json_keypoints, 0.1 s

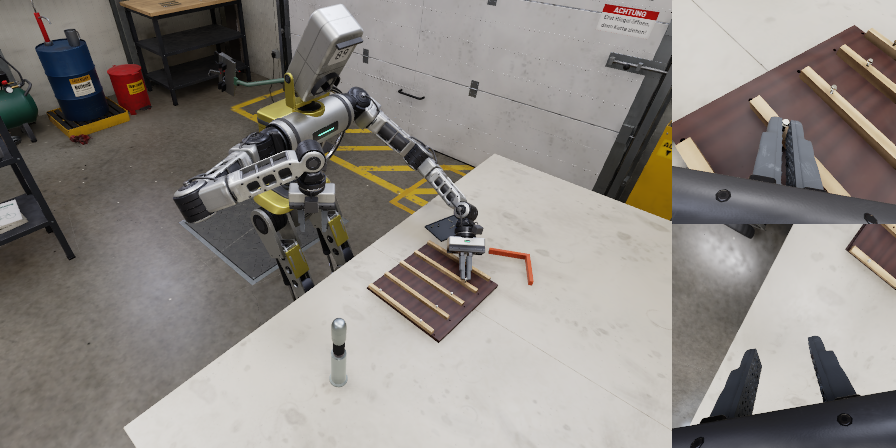R 328 -291 308, 0 0 -100, 76 65 0, 44. L 628 75 40, 47 -65 -60, -82 -57 -2, 6. Base. Camera 929 -897 1011, -51 59 -63, 76 65 0
{"right": {"points": [328.7, -291.2, 427.8, 303.8, -311.9, 307.9, 353.0, -270.3, 307.8]}, "left": {"points": [572.3, 152.7, 112.0, 617.4, 67.2, 39.7, 638.8, 81.9, 40.4]}, "base": [0.0, 0.0, 0.000]}

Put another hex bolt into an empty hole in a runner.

{"right": {"points": [328.9, -290.9, 427.9, 303.8, -311.7, 307.9, 353.0, -270.0, 307.8]}, "left": {"points": [572.2, 152.7, 112.1, 611.8, 63.3, 39.7, 644.6, 86.1, 40.6]}}
